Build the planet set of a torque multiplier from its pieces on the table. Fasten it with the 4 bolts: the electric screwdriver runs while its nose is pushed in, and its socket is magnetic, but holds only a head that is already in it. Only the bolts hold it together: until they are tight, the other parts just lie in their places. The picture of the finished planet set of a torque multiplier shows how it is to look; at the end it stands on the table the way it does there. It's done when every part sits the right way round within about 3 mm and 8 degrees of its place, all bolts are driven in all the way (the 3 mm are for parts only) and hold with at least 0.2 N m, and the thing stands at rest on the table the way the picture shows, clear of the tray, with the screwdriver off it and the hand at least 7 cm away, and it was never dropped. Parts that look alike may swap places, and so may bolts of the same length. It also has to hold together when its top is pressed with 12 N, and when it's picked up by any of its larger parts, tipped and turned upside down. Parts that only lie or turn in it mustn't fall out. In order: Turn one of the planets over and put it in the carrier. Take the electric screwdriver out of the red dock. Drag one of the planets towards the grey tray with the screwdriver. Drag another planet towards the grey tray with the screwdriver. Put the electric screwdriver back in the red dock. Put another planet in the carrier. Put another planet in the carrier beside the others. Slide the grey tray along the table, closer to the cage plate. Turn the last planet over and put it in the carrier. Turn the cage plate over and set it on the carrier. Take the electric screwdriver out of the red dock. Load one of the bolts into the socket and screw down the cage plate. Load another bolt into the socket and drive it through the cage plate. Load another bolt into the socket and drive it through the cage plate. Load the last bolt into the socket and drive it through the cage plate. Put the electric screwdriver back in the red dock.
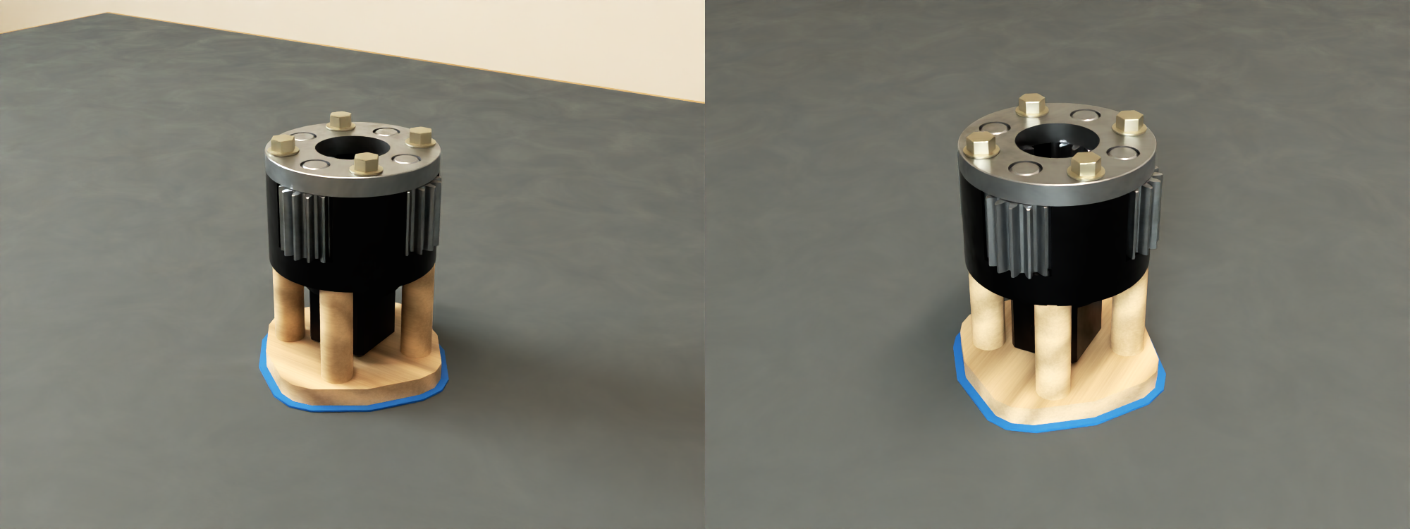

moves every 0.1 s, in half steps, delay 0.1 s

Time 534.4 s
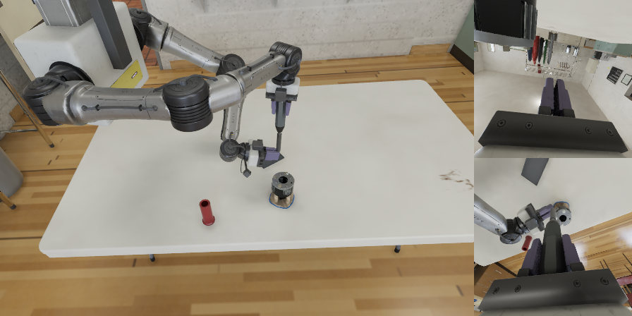C546 R527643436498600497597501475032e468594383 L528692435598520501500499600012e485643506

hold
L500500500
hold
L489496502499500502500
R501492498 L468492508499500504500
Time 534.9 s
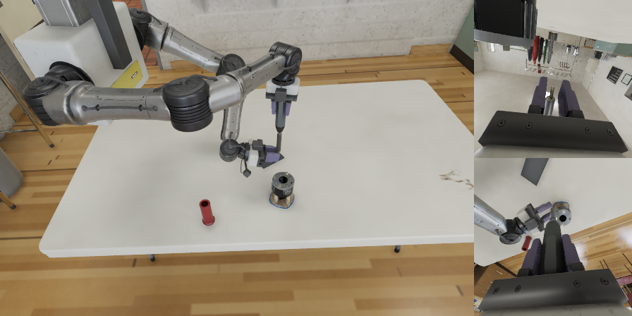C546 R528643436499600497597500475032e468594383 L527691435598520500500500600022e486643507

R500490500 L465478522500500517506e514480533
R500492500 L480458544500500536500
R503496492 L499444555500500553513
R506498477499500497500 L509446554502500562500
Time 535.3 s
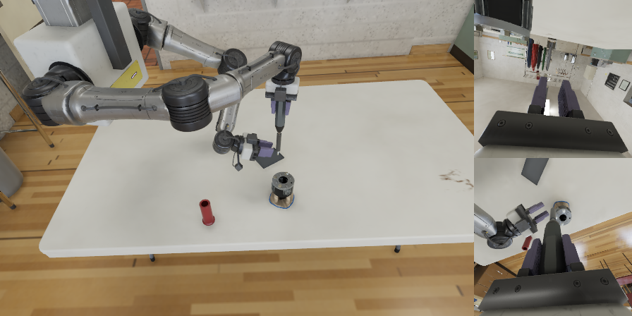C546 R528642435499600497597500475032e467593382 L522684443590543500500500600035e490636519

R505508460499500494500 L509452547499500565507
R505522446500500490500 L506454545498500567500
R504530440498500489500e484506448 L505452547500500568506
R503528442496500488500 L507450546501500566500
